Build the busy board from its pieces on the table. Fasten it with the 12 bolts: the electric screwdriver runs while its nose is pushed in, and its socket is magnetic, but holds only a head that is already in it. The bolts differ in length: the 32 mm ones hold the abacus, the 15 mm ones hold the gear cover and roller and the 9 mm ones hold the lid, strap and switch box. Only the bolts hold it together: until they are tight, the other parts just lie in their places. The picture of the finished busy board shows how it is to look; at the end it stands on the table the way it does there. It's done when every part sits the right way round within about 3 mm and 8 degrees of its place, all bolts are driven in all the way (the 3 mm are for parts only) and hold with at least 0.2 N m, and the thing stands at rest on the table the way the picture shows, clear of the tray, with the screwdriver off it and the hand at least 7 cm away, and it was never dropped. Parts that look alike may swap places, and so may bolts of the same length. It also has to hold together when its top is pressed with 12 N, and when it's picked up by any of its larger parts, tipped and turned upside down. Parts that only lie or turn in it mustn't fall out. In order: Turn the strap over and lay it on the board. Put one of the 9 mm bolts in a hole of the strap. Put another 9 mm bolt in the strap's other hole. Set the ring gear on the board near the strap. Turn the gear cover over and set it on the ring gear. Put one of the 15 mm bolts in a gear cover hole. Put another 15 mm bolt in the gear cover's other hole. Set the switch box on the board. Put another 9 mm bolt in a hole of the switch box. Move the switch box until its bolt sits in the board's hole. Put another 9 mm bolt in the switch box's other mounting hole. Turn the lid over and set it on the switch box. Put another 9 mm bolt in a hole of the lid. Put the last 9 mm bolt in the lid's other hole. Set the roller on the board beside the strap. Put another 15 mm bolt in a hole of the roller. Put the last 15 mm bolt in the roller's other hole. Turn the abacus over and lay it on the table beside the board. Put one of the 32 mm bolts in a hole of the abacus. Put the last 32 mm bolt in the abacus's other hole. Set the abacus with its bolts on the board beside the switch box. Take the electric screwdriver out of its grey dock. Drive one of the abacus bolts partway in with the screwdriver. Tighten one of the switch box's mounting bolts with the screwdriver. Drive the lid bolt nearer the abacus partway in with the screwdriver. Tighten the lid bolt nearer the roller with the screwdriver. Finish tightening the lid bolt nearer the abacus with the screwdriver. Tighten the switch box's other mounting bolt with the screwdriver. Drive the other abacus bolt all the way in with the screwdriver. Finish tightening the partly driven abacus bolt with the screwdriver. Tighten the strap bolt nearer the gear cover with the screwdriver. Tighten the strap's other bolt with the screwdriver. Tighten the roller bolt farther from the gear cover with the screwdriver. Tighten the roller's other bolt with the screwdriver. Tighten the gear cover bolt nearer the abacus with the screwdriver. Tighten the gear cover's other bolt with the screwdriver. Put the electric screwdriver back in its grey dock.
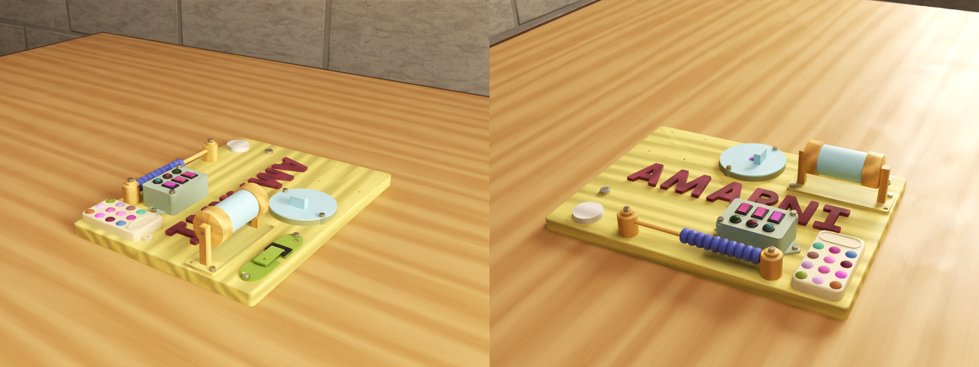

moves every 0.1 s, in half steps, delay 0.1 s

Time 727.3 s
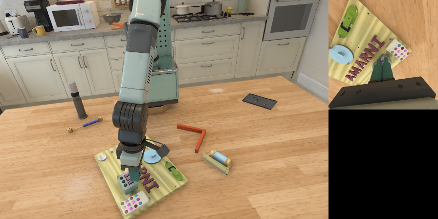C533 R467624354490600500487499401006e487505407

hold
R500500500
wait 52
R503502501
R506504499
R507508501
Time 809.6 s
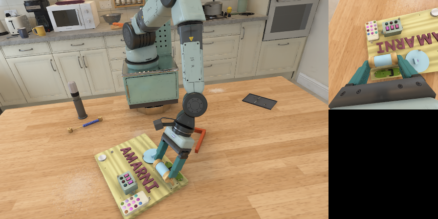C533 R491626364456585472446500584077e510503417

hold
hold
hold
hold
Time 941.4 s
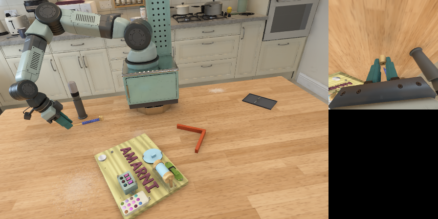C533 R385629433539590520468493595019e379524481

R516490469506538508500
R518492470505540506500
R516490471505540504500e504486495
R514488470505538504500
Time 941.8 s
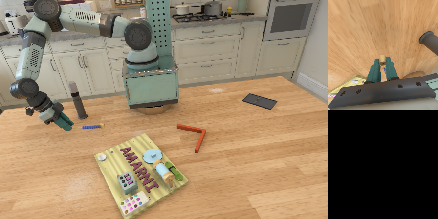C533 R388627426539591513496488599019e380520479

R514488470506538503500
R515490472505538502500
R515490472505540502500
R516490471506540499500
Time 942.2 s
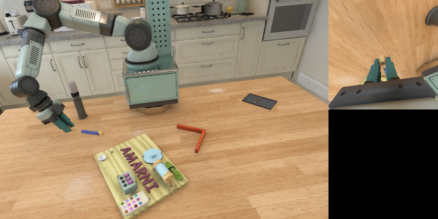C533 R391625420540592505525484596019e382516477

R516492471508538498500
R515492472507538496500
R516492471507540496500e503494494
R516490471507538496500
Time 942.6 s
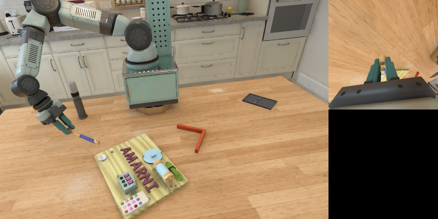C533 R394623414542591499550478584019e383514474

R517490468506538495500
R516490471508538494500
R515492472510538493500
R513492473509538491500
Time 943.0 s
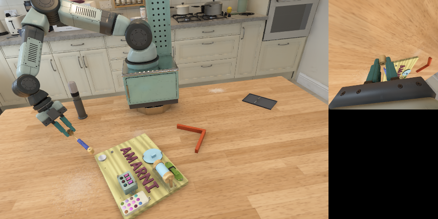C533 R398621408544589492570471566019e384513471

R514492475509538491500
R515490476511538490500
R515490472510536488500
R514490470510536488500
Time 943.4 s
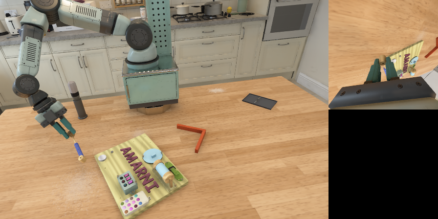C533 R401619403548587486582462543019e385512469

R516490471511536487500
R517492473511536487500
R516492474510536485500
R516490474512534485500
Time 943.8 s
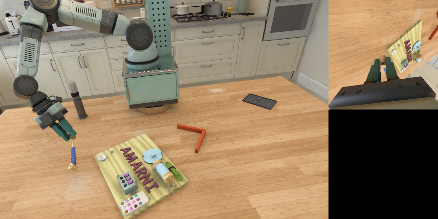C533 R404617397551584480586452517019e385511466

R516488474514534484500
R517488473513534482500
R516488474513532482500
R515488472513532482500
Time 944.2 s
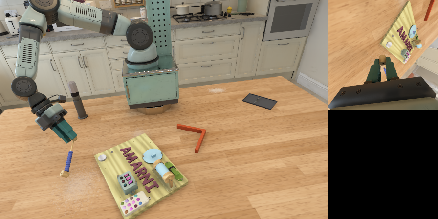C533 R407615391556579475580441491019e386511464

R515490472515532481500e500506491
R516492474515532481500
R517490476517530480500
R517488476517530480500
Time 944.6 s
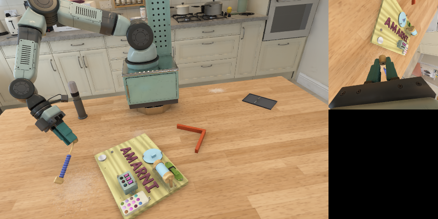C533 R411613386560574470567433467019e386512461

R517488476517528480500
R516488474517530480500
R516488474517528477500
R516488474517528477500
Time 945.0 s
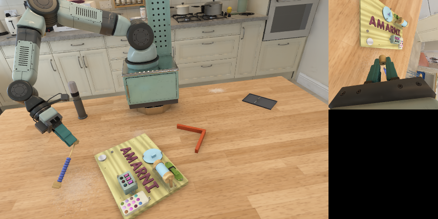C533 R414610381564569466547430446019e387513458

R516490474519526476500
R515490476520526478500
R517490476519526476500
R515488476519526476500
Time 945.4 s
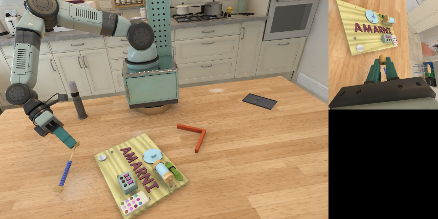C533 R417608375568563463524433430019e388514454

R517490476521524475500
R517490476521522475500
R515490476521522475500
R513490477521522475500
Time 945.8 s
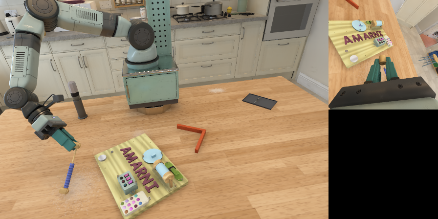C533 R420606370572557460500443418019e389515451

R515490476523522475500
R515488476523522475500
R515486476523520475500e503510485
R515488476523518475500
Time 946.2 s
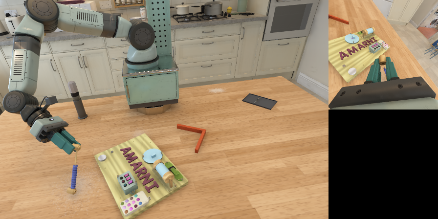C533 R423603366576550458478459411019e390517447

R514488475525518474500
R514490475525518474500
R515490476525516474500
R513490477525516474500
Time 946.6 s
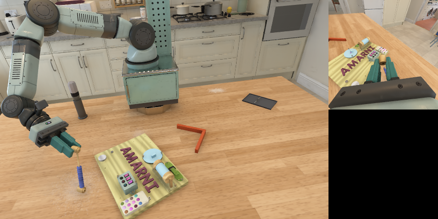C533 R426601360579543457461481410019e391519443

R512492480522514477500
R508498485519512481500
R505510488511506487500
R502522495505504493500
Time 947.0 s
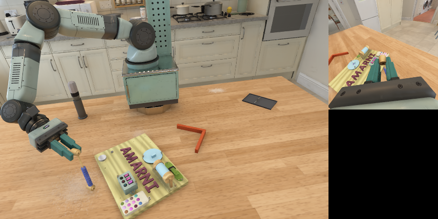C533 R428601357581538456453499412019e392521440

R492524502
R481518510
R469512518
R465508523
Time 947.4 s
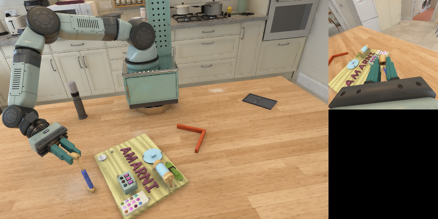C533 R425605359581537455452500412019e391525441

R465508523
R465508520
R465508520
R464508521
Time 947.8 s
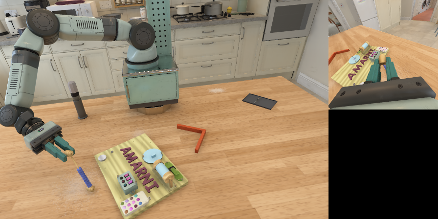C533 R417606363581537455452500412019e389526444

R467508519501500502500
R466512518502500504500
R464514517506500511500
R462518518509498518500
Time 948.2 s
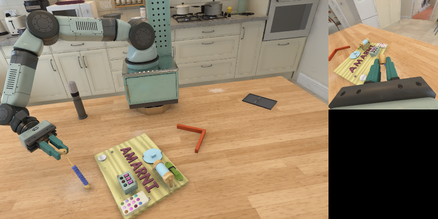C533 R410609367580540456452500412019e388527445

R462518518513498525500e510472497
R464520517517500527500
R472514515513500525500
R481510510509500518500
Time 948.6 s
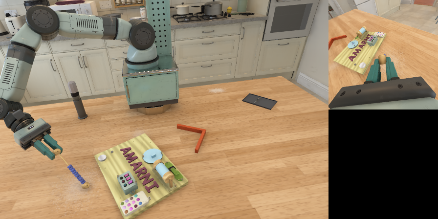C533 R403612370572557461452500412019e390521444

R489506506505500509500
R496502502502500504500
hold
hold
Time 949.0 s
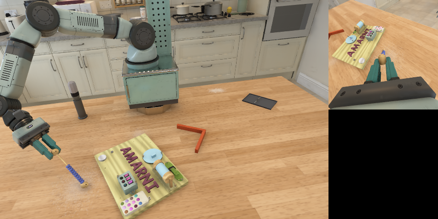C533 R402613371569561462452500412019e391520444

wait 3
R498502501502500504500
R493506504505500509500
R487514509508500516500
R478520514513500520500
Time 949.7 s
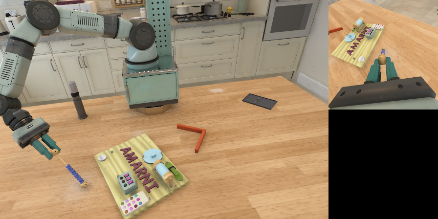C533 R400614372566566464452499412019e392518443

R473524514516500526500
R472528515516500530500
R473528514516500530500
R475526513515500528500
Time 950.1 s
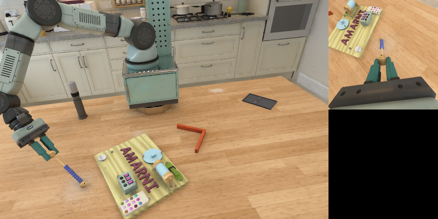C533 R395620375552581472452500412019e397513438

R482522509512500523500
R488516506508500516500
R495508503505500509500
R498504501
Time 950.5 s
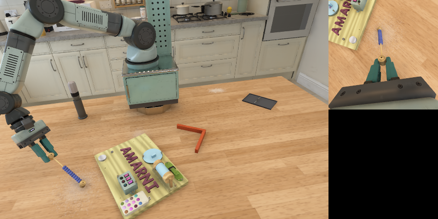C533 R392623377541588477452500412019e400511435

hold
hold
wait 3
R498506501505500504500
R495514503507500510500
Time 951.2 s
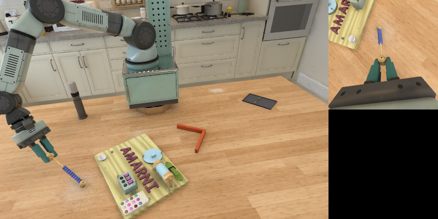C533 R392623377540589478452500412019e401511434

R491524505510500519500
R485532510514500527500
R485536510517500532500
R486538507518500534500
